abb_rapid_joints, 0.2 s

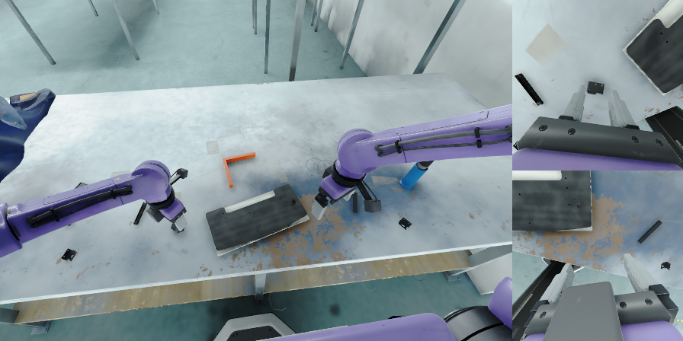R joints 150 42 17 128 -50 -58 39, 401 -252 152, 1 -1 -100, 43 -90 1, 94. L joints 81 51 80 109 -74 -91 -137, 458 188 56, 0 0 -100, -69 -73 0, 43. Torso joints 734. Base. Camera 125 -10 684, 61 -8 -78, -14 -99 0
T_ROB_R: MoveAbsJ [149.6,41.5,16.9,127.5,-49.9,-58.0,39.5], vmax, fine, tool0;
T_ROB_R: g_MoveTo 94.0;
T_ROB_L: MoveAbsJ [80.7,51.1,80.3,108.8,-74.2,-90.6,-137.1], vmax, fine, tool0;
T_ROB_L: g_MoveTo 42.5;
Set_torso [734.3];
Set_base [0.0,0.0,0.0];

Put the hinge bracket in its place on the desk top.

T_ROB_R: MoveAbsJ [149.6,41.5,16.9,127.6,-49.9,-58.0,39.5], vmax, fine, tool0;
T_ROB_L: MoveAbsJ [79.7,51.1,79.9,108.5,-75.9,-89.3,-137.9], vmax, fine, tool0;
Set_base [0.1,0.0,0.0];
